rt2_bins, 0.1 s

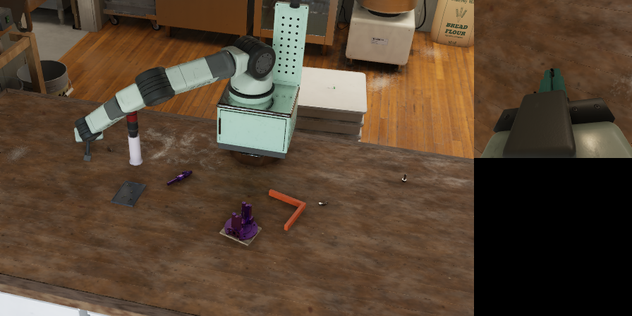R 115 -612 22, -64 -37 -67, -50 87 -1, 7. Camera 1693 292 1228, -79 -17 -59, -23 97 3

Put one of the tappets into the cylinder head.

0 127 127 130 132 113 125 254
